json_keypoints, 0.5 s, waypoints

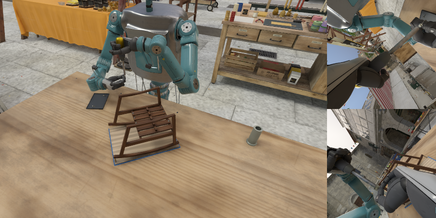R 452 59 198, -62 73 29, 77 64 3, 0, tips 18 41 106, 19 53 108, 6 44 65. L 508 22 360, 81 -58 -3, 58 82 -1, 0, tips 35 -63 103, 20 -36 69, 6 -35 68. Base. Camera 1086 590 678, -68 -34 -65, -46 89 1
{"right": {"points": [526.3, -28.2, 162.3, 444.4, 52.8, 197.3, 459.8, 65.6, 198.0], "thumb": [17.8, 40.6, 106.0], "index": [19.0, 53.0, 107.6], "middle": [6.3, 44.0, 65.2]}, "left": {"points": [410.3, 91.6, 363.6, 513.8, 30.3, 360.0, 502.2, 14.0, 360.2], "thumb": [35.3, -62.9, 103.0], "index": [19.7, -36.0, 69.5], "middle": [5.5, -35.4, 68.3]}, "base": [0.0, 0.0, 0.000]}

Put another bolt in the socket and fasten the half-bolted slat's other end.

{"right": {"points": [526.4, -27.2, 165.1, 443.9, 53.9, 198.6, 459.2, 66.7, 199.2], "thumb": [18.0, 42.3, 105.1], "index": [19.0, 50.4, 106.3]}, "left": {"points": [410.2, 91.7, 364.5, 513.7, 30.3, 360.3, 502.1, 14.0, 360.6], "thumb": [34.4, -64.5, 102.5], "index": [21.6, -46.0, 55.5], "middle": [5.5, -47.4, 59.3]}}
